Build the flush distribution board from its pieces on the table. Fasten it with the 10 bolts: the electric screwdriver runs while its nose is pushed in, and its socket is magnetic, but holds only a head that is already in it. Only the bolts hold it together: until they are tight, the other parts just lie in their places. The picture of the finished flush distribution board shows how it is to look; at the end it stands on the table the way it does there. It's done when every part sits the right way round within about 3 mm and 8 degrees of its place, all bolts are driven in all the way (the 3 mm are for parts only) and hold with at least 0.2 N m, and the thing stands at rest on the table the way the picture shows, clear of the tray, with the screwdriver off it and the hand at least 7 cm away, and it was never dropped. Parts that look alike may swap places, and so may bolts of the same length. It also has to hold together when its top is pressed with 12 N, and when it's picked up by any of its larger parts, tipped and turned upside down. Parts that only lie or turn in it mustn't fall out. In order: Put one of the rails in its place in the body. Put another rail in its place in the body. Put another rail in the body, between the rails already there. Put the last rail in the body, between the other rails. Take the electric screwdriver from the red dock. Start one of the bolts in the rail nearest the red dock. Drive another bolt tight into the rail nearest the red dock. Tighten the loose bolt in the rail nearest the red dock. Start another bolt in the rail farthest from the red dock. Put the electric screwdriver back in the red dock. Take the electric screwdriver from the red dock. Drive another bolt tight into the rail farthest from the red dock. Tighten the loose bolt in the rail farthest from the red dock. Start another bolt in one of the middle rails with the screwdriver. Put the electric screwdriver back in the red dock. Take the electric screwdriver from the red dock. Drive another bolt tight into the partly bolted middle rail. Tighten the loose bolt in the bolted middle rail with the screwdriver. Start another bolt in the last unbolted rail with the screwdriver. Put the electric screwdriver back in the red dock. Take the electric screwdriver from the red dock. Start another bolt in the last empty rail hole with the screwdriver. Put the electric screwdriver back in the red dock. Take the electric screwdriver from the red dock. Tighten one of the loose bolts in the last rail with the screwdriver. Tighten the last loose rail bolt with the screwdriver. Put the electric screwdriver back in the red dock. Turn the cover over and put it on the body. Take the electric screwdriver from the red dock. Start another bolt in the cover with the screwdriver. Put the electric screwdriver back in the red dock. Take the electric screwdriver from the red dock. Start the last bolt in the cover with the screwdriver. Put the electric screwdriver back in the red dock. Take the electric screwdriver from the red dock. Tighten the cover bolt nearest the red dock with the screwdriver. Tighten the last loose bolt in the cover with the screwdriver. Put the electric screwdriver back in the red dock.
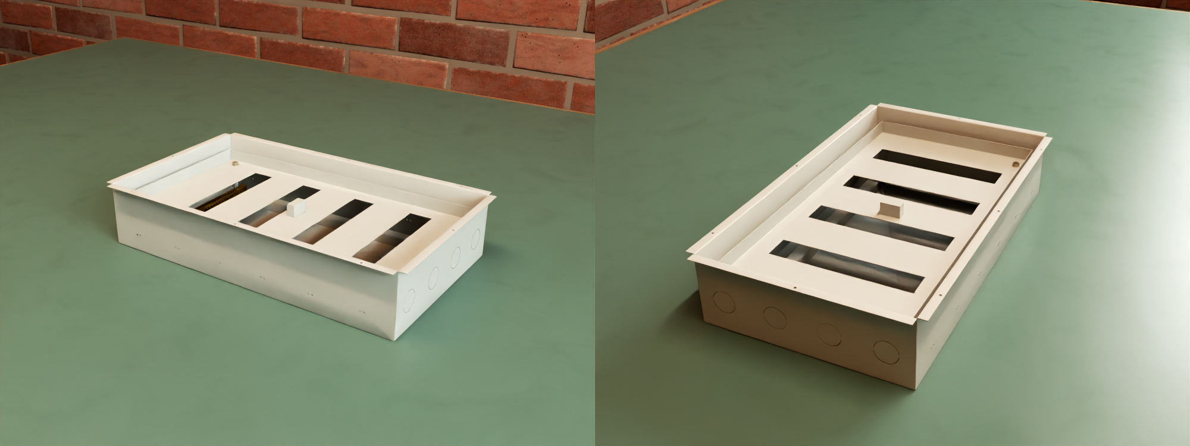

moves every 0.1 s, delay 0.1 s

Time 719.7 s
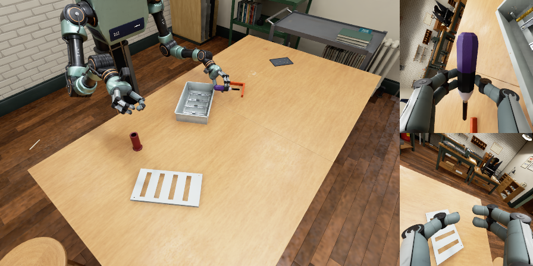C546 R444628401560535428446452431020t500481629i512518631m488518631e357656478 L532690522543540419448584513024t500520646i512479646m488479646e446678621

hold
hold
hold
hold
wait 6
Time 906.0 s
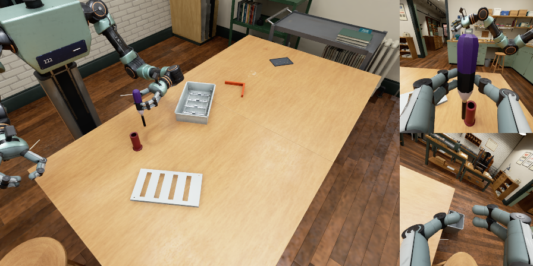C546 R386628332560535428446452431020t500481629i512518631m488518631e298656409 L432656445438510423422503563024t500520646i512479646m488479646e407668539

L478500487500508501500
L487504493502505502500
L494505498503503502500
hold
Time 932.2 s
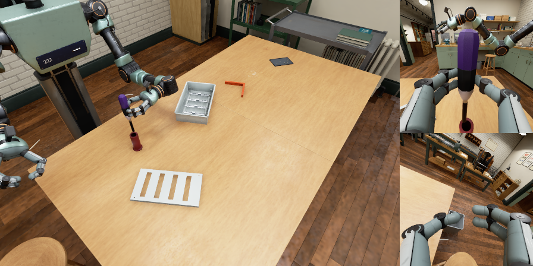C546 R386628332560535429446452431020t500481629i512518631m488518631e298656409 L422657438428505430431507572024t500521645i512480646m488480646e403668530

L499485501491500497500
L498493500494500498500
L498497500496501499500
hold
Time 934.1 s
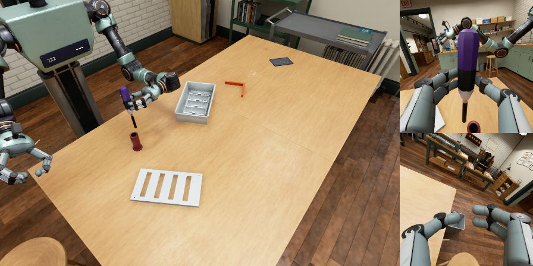C546 R390628336560535429446452431020t500481629i512518631m488518631e302656412 L425653442428500431432518571024t500521645i512480646m488480646e406668533

B501529500
B501534500
B502538500
B502541500
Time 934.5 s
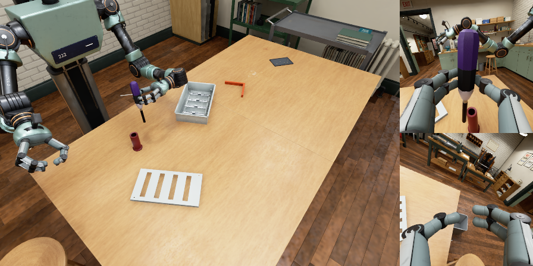C546 R398628345560535429446452431020t500481629i512518631m488518631e310656421 L434652452428500431432518571024t500521645i512480646m488480646e415668542

B502544500
B502548500
B502553500
B502555500
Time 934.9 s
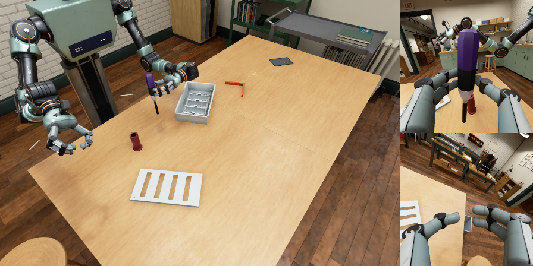C546 R412629360560535429446452431020t500481629i512518631m488518631e323656435 L448653467428500431432518571024t500521645i512480646m488480646e428668557

B503558500
B503561500
B503563500
B503565501
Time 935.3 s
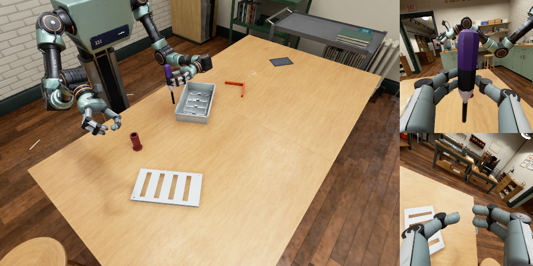C546 R431628380560535429446452431020t500481629i512518631m488518631e341656454 L467653486428500431432518571024t500521645i512480646m488480646e446668575

B503567501
B503569500
B503572500
B503573500
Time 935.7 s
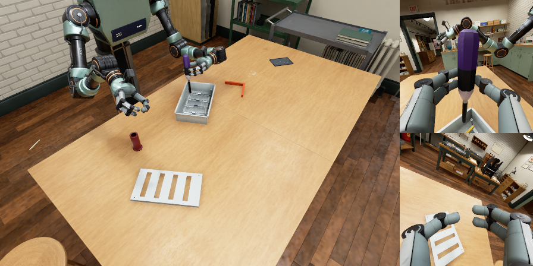C546 R451628402560535429446452431020t500481629i512518631m488518631e361656476 L487653508428500431432518571024t500521645i512480646m488480646e466668597

B503573500
B503575500
B503574500
B503574500
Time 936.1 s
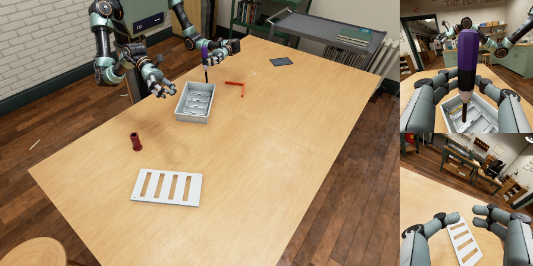C546 R474628426560535429446452431020t500481629i512518631m488518631e383656499 L509653532428500431432518571024t500521645i512480646m488480646e488668621

B503573500
B503573500
B504574500
B504573500
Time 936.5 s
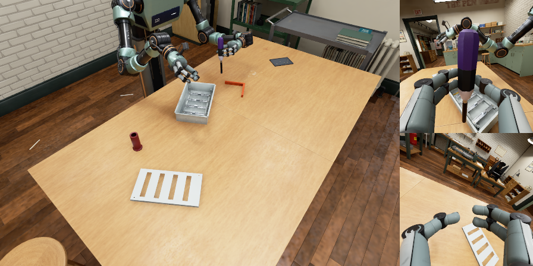C546 R496628449560535429446452431020t500481629i512518631m488518631e405656523 L531653556428500431432518571024t500521645i512480646m488480646e510668645

B503571500
B503569500
B503567500
B503563500
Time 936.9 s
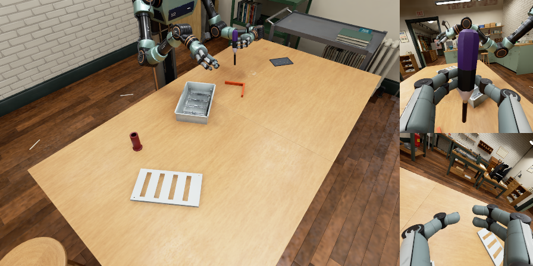C546 R517628473560535429446452431020t500481629i512518631m488518631e427656546 L553653579428499431432518571024t500521645i512480646m488480646e532668668

B502562500
B502561500
B502556501
B503553501
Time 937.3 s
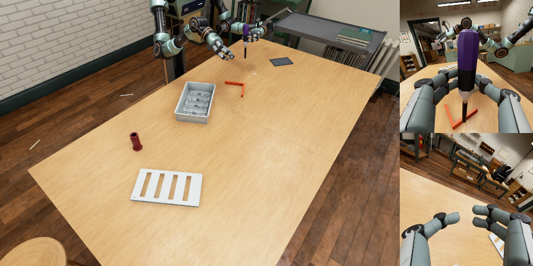C546 R536628492560535429446452431020t500481629i512518631m488518631e446656567 L571653599428500431432518571024t500521645i512480646m488480646e550668688

B503550500
B502546500
B501543500
B502539500
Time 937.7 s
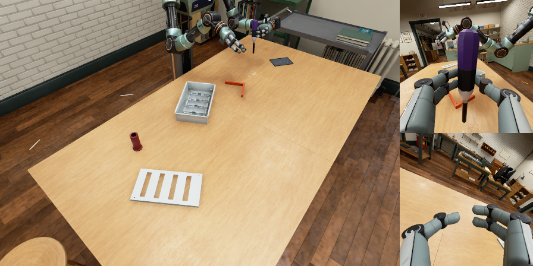C546 R551628508560535429447452431020t500481629i512518631m488518631e461656583 L586653615428500430431518571024t500521645i512480646m488480646e566668704

L498498501 B502535500
Lm500519493 B501531500
B501527500
B501522500
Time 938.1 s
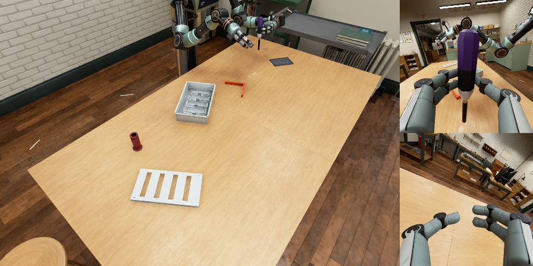C546 R561628519560535429447452431020t500481629i512518631m488518631e472656595 L597653626428499430431518571024t500521645i512480646m488480646e577668716

B501518500
B501513500
B500508500
B500504500
